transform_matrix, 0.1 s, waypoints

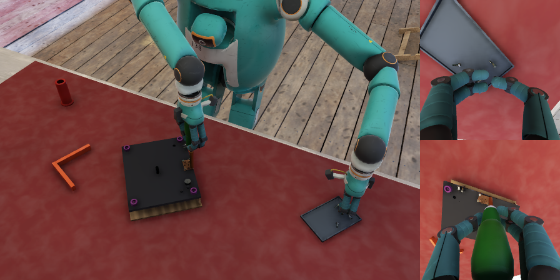R 501 117 172, 2 -2 -100, 47 88 0, 18, tips 0 -18 145, 12 19 146, -12 16 146. L 403 571 25, 0 0 -100, -99 -15 0, 4, tips 0 11 129, 12 -10 130, -12 -10 130. Base. Camera 1147 494 918, -64 -31 -70, -44 90 1
right matrix: -0.883 0.468 0.023 0.501 0.468 0.884 -0.016 0.117 -0.028 -0.003 -1.000 0.172; gripper: 0.018; thumb: 0.000 -0.018 0.145; index: 0.012 0.019 0.146; middle: -0.012 0.016 0.146
left matrix: 0.146 -0.989 0.000 0.403 -0.989 -0.146 0.000 0.571 0.000 0.000 -1.000 0.025; gripper: 0.004; thumb: 0.000 0.011 0.129; index: 0.012 -0.010 0.130; middle: -0.012 -0.010 0.130
base: 0.000 0.000 0.000

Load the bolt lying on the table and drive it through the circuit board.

right matrix: -0.884 0.467 0.021 0.500 0.467 0.884 -0.019 0.117 -0.027 -0.007 -1.000 0.166; gripper: 0.004; thumb: 0.000 0.005 0.134; index: 0.012 -0.001 0.137; middle: -0.012 0.001 0.140
left matrix: 0.151 -0.989 0.002 0.404 -0.989 -0.151 -0.004 0.571 0.004 -0.001 -1.000 0.025; index: 0.012 -0.010 0.131
base: 0.000 -0.001 0.000
